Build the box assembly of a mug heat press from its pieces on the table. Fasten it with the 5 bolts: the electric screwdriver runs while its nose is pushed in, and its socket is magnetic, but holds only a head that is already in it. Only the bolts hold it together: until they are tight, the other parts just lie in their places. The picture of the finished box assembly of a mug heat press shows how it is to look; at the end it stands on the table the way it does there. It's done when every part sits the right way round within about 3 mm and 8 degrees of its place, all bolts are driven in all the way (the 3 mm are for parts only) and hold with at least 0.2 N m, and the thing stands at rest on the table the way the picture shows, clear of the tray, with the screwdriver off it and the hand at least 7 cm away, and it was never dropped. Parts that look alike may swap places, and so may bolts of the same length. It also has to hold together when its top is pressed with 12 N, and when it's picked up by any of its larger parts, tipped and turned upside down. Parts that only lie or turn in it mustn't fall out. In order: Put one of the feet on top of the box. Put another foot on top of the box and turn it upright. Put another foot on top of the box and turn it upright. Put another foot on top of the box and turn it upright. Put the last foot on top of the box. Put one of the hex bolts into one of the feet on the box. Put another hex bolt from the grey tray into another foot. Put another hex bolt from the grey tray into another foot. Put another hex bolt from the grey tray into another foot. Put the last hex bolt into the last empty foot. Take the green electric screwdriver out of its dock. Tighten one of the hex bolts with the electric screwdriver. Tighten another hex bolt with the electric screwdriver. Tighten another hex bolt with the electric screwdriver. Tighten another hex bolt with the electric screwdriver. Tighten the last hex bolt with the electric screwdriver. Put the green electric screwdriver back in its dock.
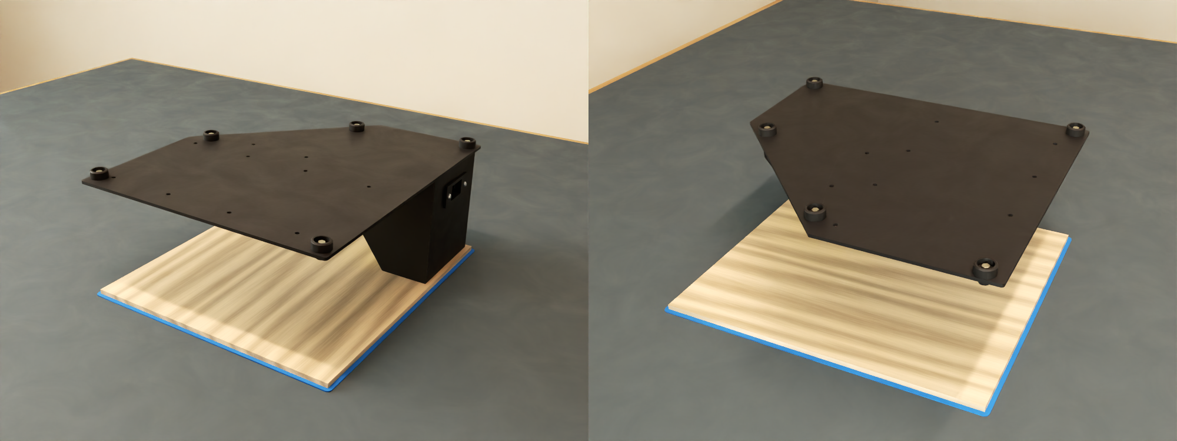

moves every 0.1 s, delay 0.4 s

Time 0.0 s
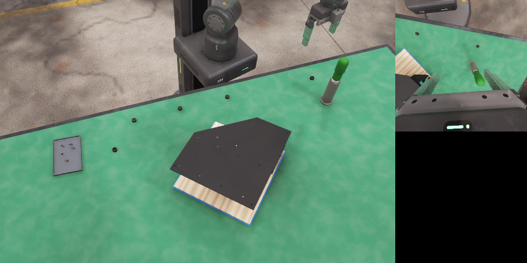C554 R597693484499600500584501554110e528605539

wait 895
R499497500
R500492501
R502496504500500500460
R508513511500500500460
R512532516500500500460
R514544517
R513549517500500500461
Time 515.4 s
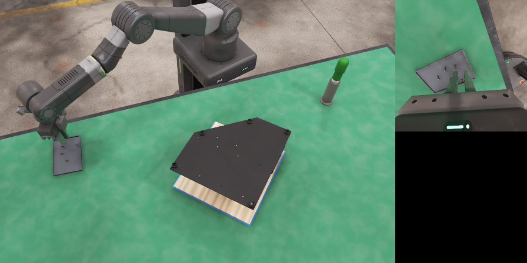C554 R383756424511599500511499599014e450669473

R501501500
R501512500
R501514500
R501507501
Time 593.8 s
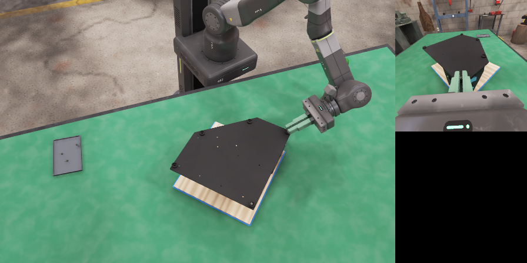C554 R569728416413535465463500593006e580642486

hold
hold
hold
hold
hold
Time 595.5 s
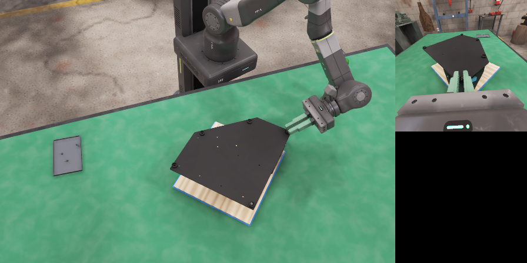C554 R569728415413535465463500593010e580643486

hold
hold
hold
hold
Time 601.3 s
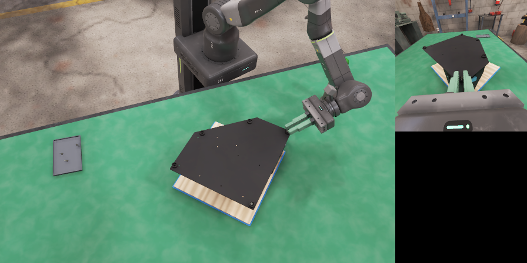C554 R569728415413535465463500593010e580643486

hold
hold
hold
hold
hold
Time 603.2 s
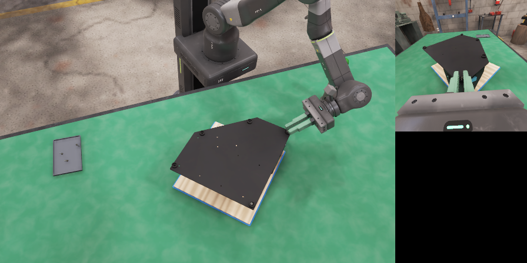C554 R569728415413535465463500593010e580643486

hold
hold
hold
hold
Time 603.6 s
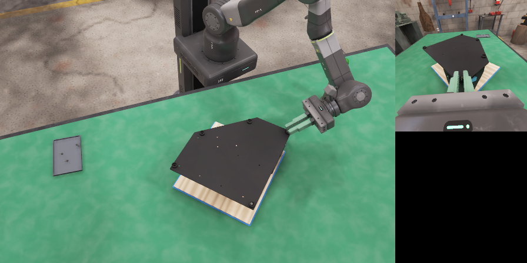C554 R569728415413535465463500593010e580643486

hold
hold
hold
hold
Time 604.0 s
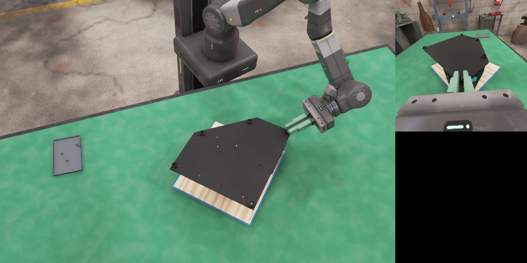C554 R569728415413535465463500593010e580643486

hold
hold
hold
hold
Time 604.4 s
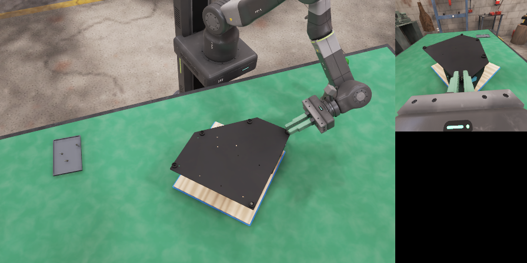C554 R569728415413535465463500593010e580643486

hold
hold
hold
hold
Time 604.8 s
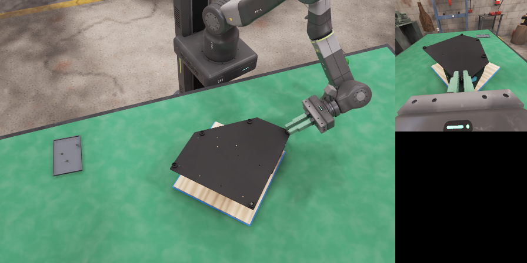C554 R569728415413535465463500593010e580643486

hold
hold
hold
hold
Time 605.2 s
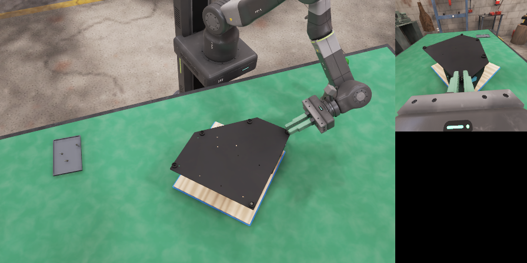C554 R569728415413535465463500593010e580643486

hold
hold
hold
hold
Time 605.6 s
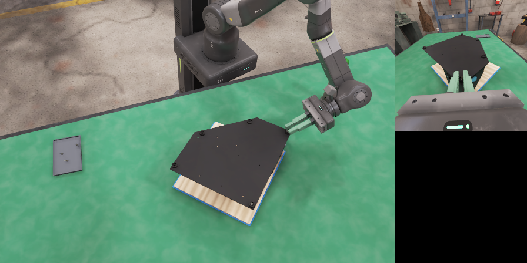C554 R569728415413535465463500593010e580643486

hold
hold
hold
hold
hold
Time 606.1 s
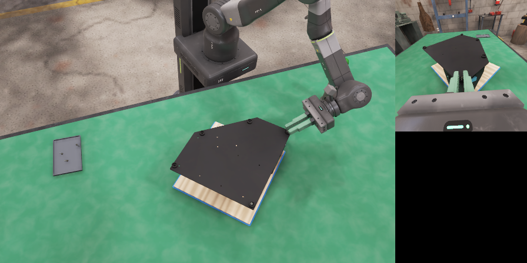C554 R569728415413535465463500593010e580643486

hold
hold
hold
hold
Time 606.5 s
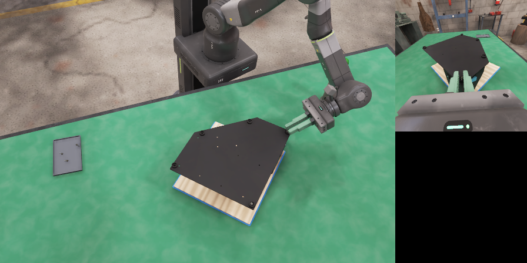C554 R569728415413535465463500593010e580643486

hold
hold
hold
hold
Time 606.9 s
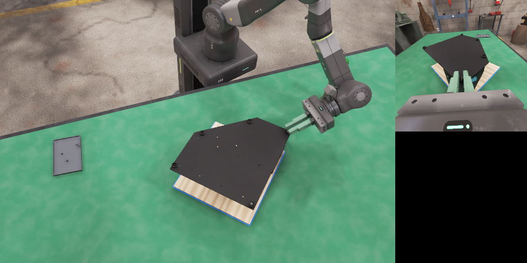C554 R569728415413535465463500593010e580643486

hold
hold
hold
hold
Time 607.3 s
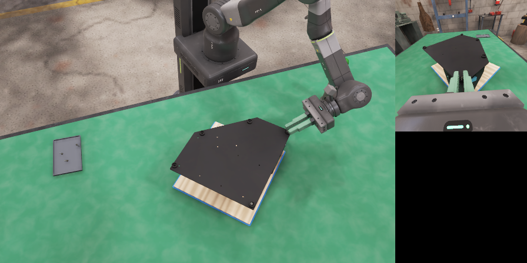C554 R569728415413535465463500593010e580643486

hold
hold
hold
hold
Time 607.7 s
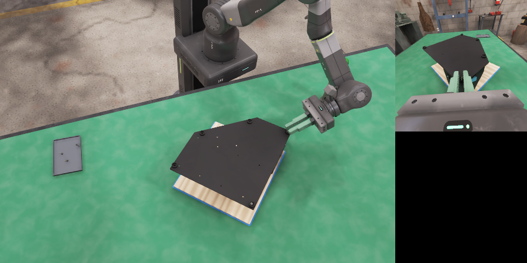C554 R569728415413535465463500593010e580643486

hold
hold
hold
hold
hold
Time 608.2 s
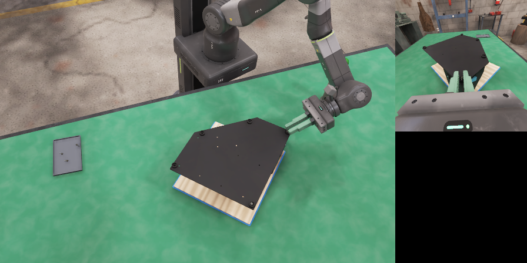C554 R569728415413535465463500593010e580643486

hold
hold
hold
hold
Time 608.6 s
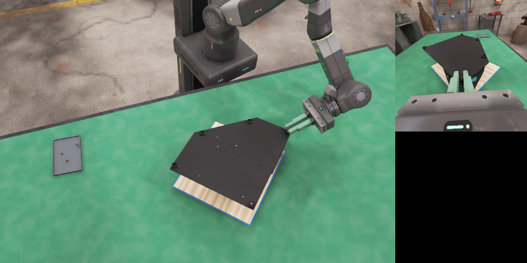C554 R569728415413535465463500593010e580643486

hold
hold
hold
hold
hold
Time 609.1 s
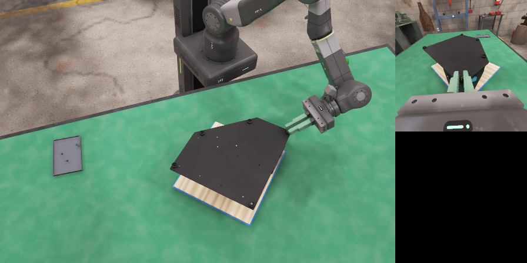C554 R569728415413535465463500593010e580643486

hold
hold
hold
hold
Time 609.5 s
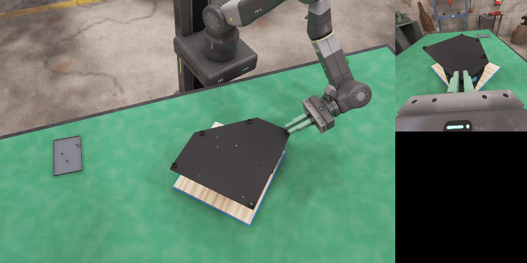C554 R569728415413535465463500593010e580643486

hold
hold
hold
hold
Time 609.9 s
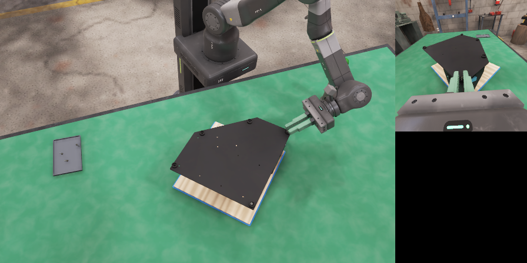C554 R569728415413535465463500593010e580643486

hold
hold
hold
hold
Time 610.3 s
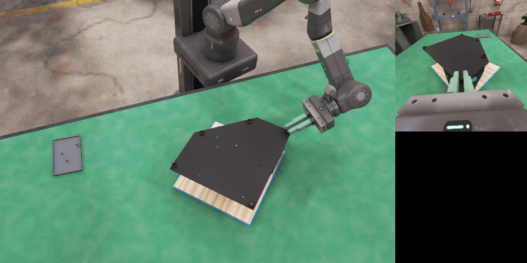C554 R569728415413535465463500593010e580643486

hold
hold
hold
hold
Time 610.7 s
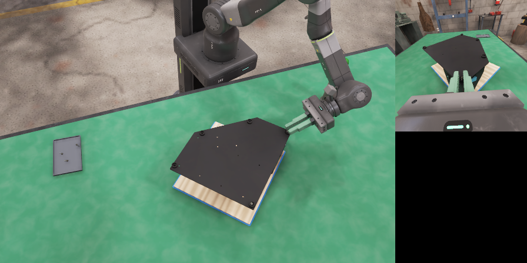C554 R569728415413535465463500593010e580643486

hold
hold
hold
hold
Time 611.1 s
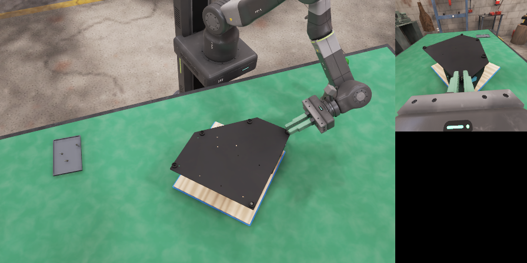C554 R569728415413535465463500593010e580643486

hold
hold
hold
hold
hold
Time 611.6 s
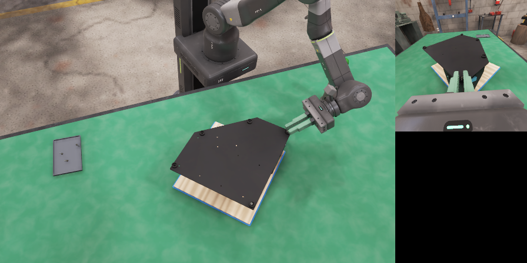C554 R569728415413535465463500593010e580643486

hold
hold
hold
hold
hold
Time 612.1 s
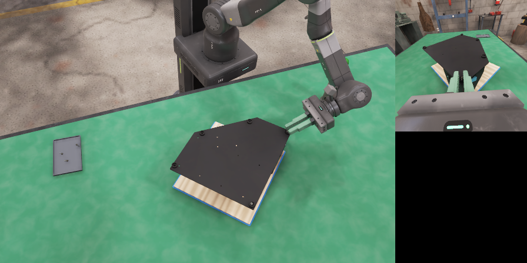C554 R569728415413535465463500593010e580643486

hold
hold
hold
hold
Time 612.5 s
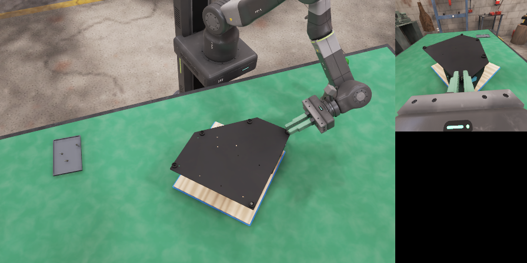C554 R569728415413535465463500593010e580643486

hold
hold
hold
hold
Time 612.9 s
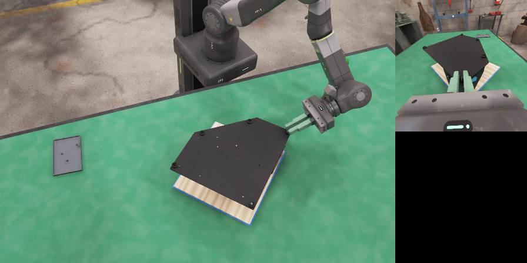C554 R569728415413535465463500593010e580643486

hold
hold
hold
hold
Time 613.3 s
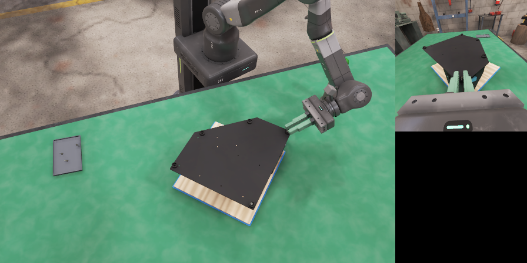C554 R569728415413535465463500593010e580643486

hold
hold
hold
hold
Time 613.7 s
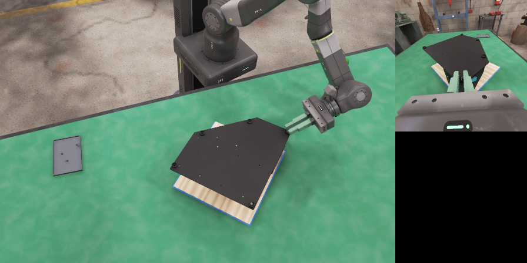C554 R569728415413535465463500593010e580643486

hold
hold
hold
hold
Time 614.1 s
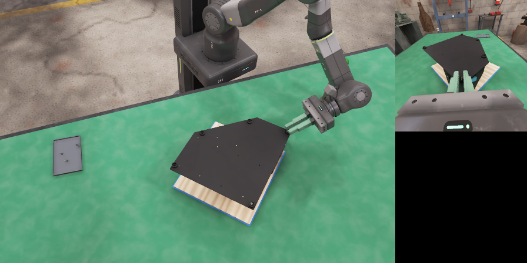C554 R569728415413535465463500593010e580643486

hold
hold
hold
hold
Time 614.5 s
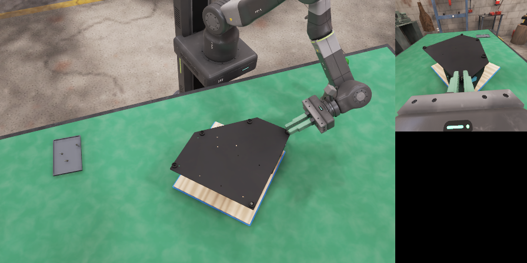C554 R569728415413535465463500593010e580643486

hold
hold
hold
hold
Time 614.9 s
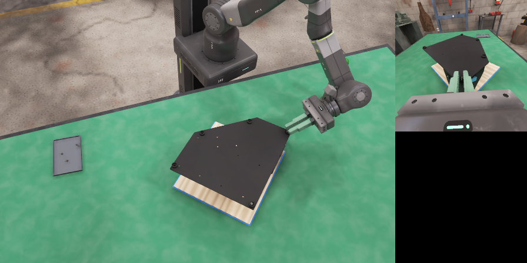C554 R569728415413535465463500593010e580643486

hold
hold
hold
hold
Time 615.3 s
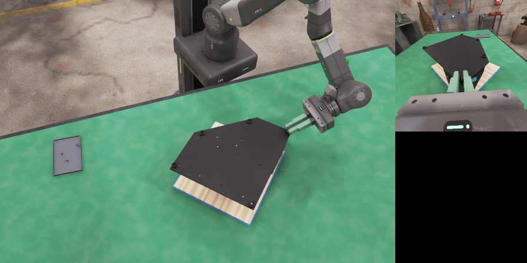C554 R569728415413535465463500593010e580643486

hold
hold
hold
hold
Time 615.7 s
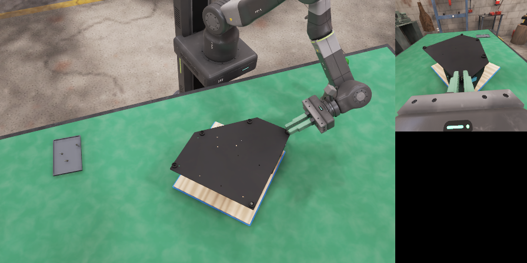C554 R569728415413535465463500593010e580643486

hold
hold
hold
hold
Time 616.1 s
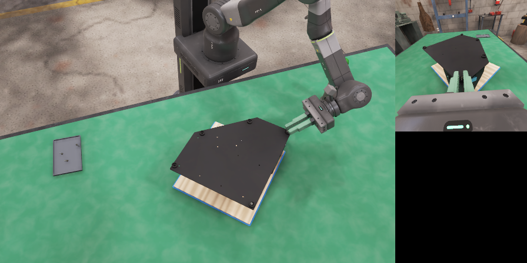C554 R569728415413535465463500593010e580643486

hold
hold
hold
hold
hold
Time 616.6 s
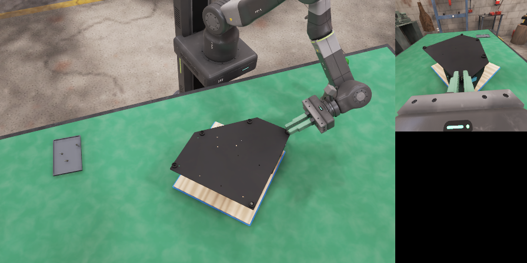C554 R569728415413535465463500593010e580643486

hold
hold
hold
hold
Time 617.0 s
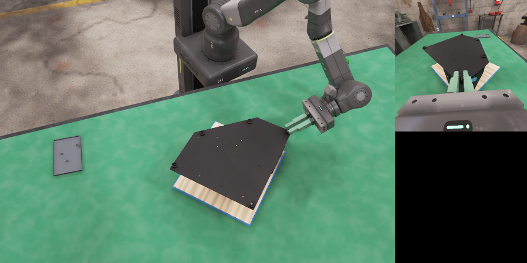C554 R569728415413535465463500593010e580643486

hold
hold
hold
hold
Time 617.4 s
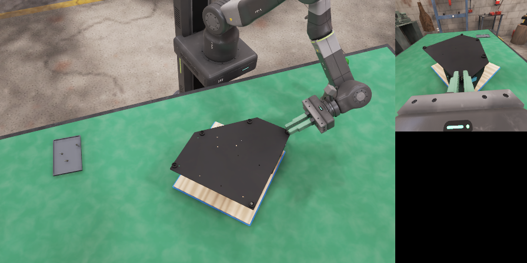C554 R569728415413535465463500593010e580643486

hold
hold
hold
hold
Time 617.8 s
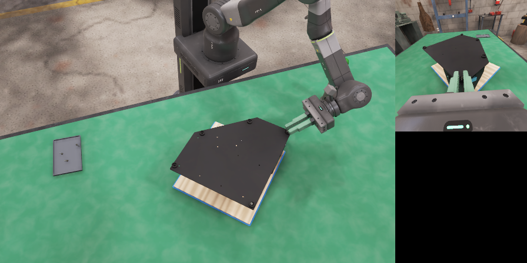C554 R569728415413535465463500593010e580643486

hold
hold
hold
hold
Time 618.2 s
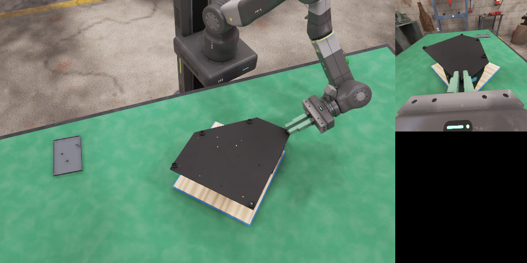C554 R569728415413535465463500593010e580643486

hold
hold
hold
hold
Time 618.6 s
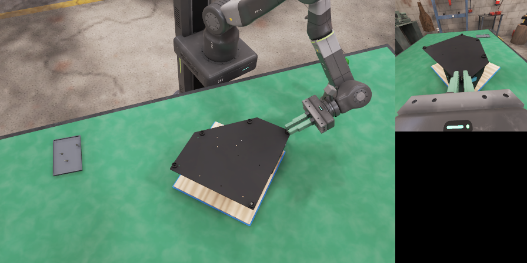C554 R569728415413535465463500593010e580643486

hold
hold
hold
hold
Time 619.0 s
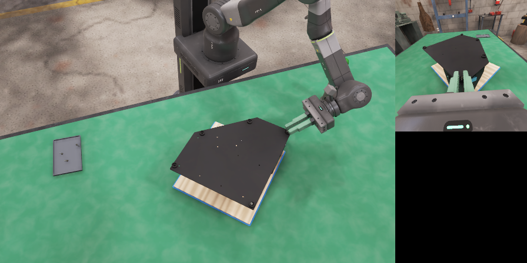C554 R569728415413535465463500593010e580643486

hold
hold
hold
hold
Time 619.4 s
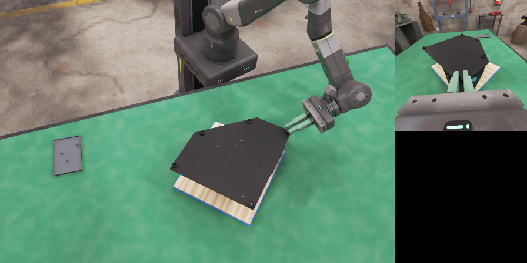C554 R569728415413535465463500593010e580643486

hold
hold
hold
hold
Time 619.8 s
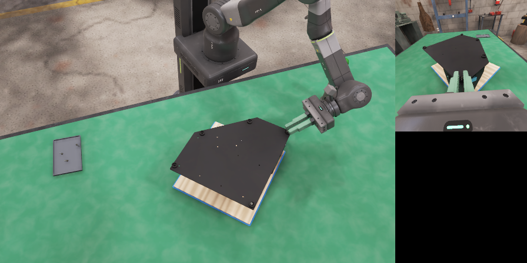C554 R569728415413535465463500593010e580643486

hold
hold
hold
hold
hold
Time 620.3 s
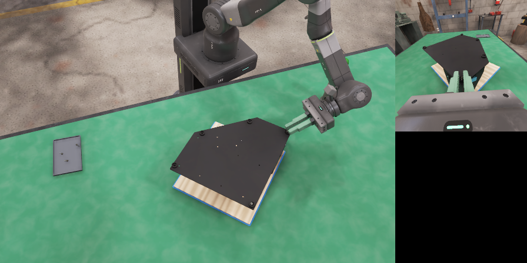C554 R569728415413535465463500593010e580643486

hold
hold
hold
hold
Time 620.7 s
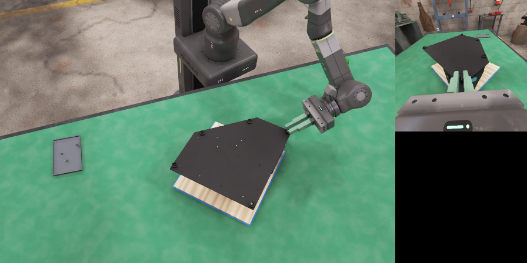C554 R569728415413535465463500593010e580643486

hold
hold
hold
hold
